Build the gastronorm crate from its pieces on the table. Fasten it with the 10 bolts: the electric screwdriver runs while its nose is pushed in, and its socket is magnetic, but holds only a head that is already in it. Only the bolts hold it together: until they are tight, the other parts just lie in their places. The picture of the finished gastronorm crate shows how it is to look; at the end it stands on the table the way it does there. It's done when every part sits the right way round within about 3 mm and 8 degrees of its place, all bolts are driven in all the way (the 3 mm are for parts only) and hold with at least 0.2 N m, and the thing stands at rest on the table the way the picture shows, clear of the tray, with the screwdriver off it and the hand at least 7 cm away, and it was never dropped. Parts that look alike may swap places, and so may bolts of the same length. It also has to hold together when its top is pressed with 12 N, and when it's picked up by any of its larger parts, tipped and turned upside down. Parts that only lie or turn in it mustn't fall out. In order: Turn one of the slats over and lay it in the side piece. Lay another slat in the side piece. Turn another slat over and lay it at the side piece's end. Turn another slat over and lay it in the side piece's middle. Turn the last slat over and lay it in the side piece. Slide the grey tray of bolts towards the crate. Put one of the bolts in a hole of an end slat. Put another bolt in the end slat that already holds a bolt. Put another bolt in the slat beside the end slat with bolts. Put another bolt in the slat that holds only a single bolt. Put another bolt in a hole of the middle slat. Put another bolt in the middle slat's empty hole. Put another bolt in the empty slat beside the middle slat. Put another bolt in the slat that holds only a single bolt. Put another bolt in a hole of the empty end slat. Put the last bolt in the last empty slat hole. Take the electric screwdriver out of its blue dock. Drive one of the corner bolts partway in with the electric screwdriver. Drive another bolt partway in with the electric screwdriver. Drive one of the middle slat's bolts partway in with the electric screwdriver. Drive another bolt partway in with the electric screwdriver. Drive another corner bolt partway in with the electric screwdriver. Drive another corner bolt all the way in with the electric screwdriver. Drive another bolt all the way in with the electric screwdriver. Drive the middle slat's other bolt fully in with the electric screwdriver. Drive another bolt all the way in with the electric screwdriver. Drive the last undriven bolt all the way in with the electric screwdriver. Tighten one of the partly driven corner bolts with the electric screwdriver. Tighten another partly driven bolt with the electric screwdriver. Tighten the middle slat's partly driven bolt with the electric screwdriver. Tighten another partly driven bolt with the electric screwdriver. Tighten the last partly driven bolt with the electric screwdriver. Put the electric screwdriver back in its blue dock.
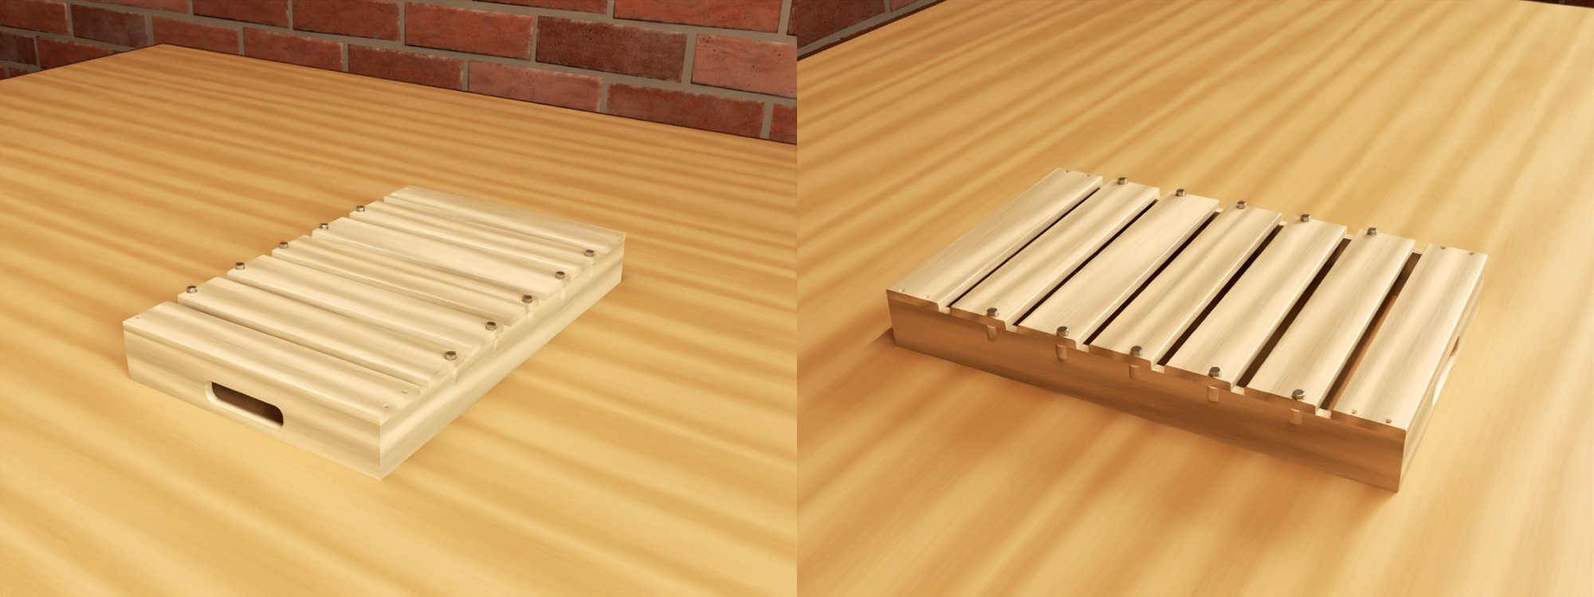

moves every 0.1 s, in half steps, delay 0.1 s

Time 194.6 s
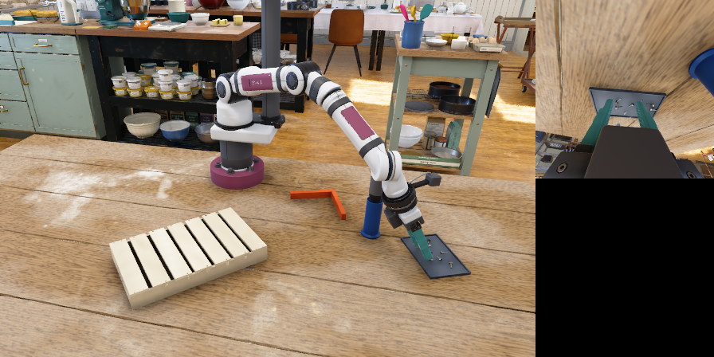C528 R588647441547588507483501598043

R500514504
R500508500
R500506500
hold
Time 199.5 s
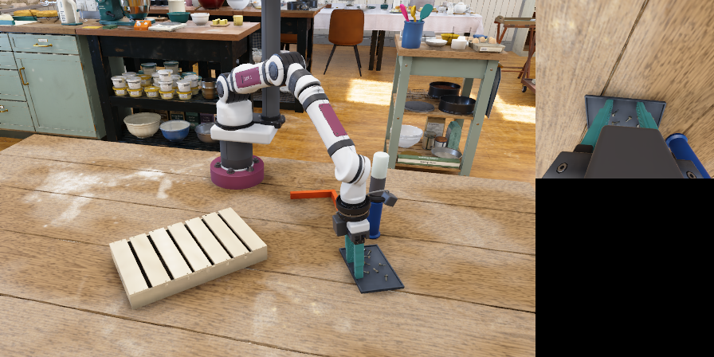C528 R546653430512599502481500598043

R443502497
R445502498
R445504502
R447504503
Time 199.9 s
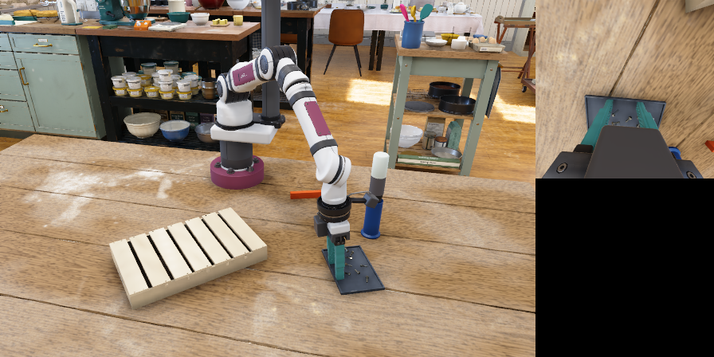C528 R535653429511599502481500598043

R449504504
R453504505
R457502505
R463502507
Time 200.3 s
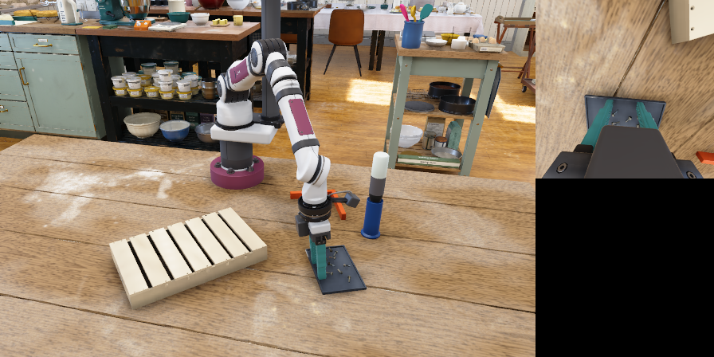C528 R526653430511599502481500598043

R470502505501500503500
R475504503
R482504502
R487504501
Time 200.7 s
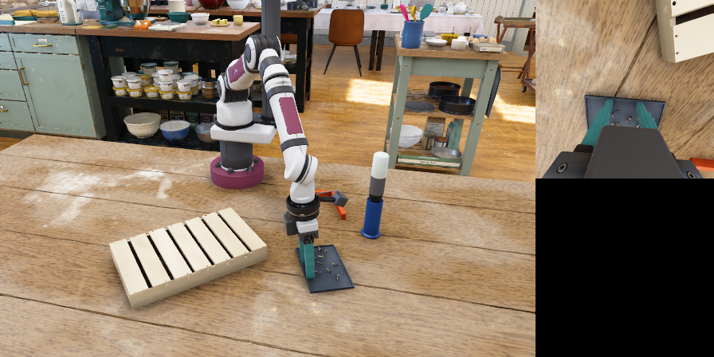C528 R520653430511599502482500598043

hold
R491504501
R493504502
hold
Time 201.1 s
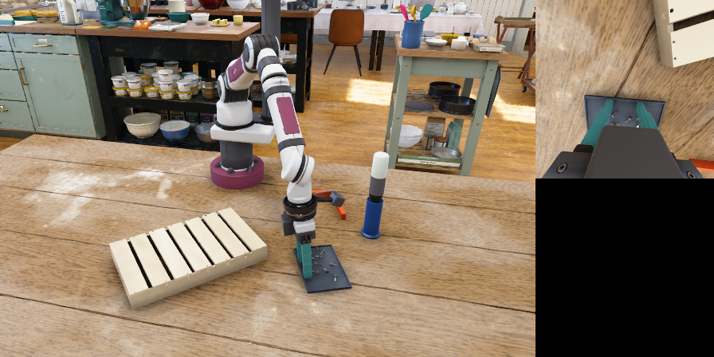C528 R519653430511599502481500598043

hold
hold
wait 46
R499502502
R504500501
